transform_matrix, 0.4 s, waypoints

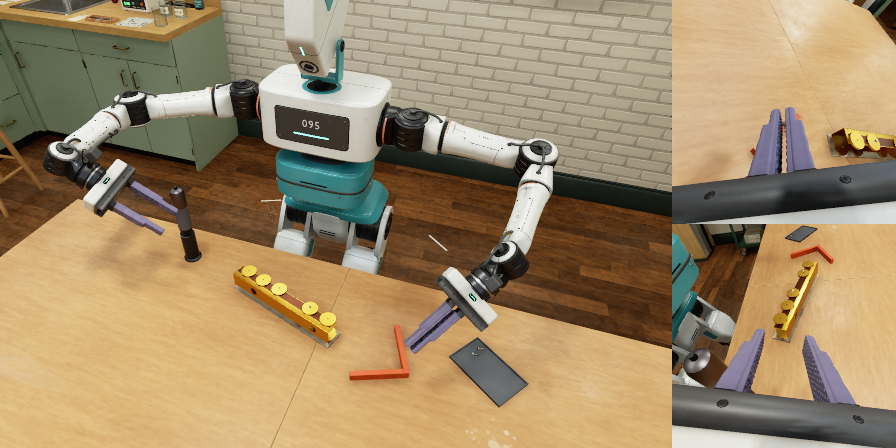R 459 -251 215, -15 81 -56, 97 0 -26, 50. L 529 380 126, 62 -56 -56, -23 -80 55, 6. Base. Camera 1102 401 895, -73 -25 -64, -34 94 2
right matrix: 0.212 0.965 -0.152 0.459 0.580 0.001 0.815 -0.251 0.787 -0.261 -0.560 0.215; gripper: 0.050
left matrix: 0.752 -0.228 0.618 0.529 0.212 -0.804 -0.556 0.380 0.623 0.550 -0.556 0.126; gripper: 0.006
base: 0.000 0.000 0.000

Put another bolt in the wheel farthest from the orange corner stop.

right matrix: 0.214 0.965 -0.153 0.459 0.582 0.000 0.813 -0.251 0.785 -0.263 -0.561 0.215
left matrix: 0.436 -0.584 0.685 0.520 -0.021 -0.767 -0.641 0.223 0.900 0.265 -0.347 0.136; gripper: 0.000
